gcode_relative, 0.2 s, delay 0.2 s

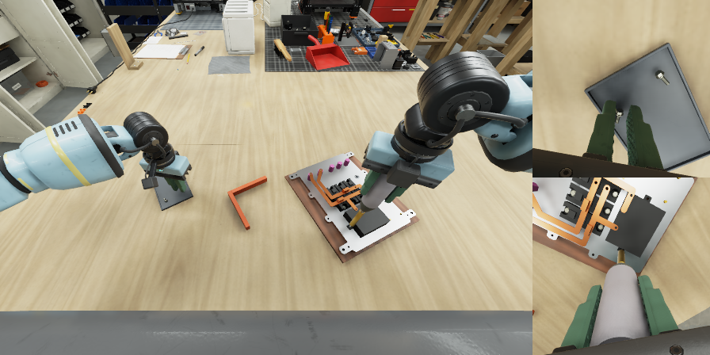R 418 -223 191, 0 0 -100, -42 -91 0, 36. L 544 264 31, 0 0 -100, 20 98 0, 13. Base. Head 0 52. Camera 196 0 523, 61 0 -79, 0 -100 0

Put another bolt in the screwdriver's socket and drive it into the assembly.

T1 G91 G1 X0.6 Y0.0 Z-1.7 A0.0 B0.0 C0.0 S19.6
T2 G91 G1 X0.1 Y-0.1 Z-2.1
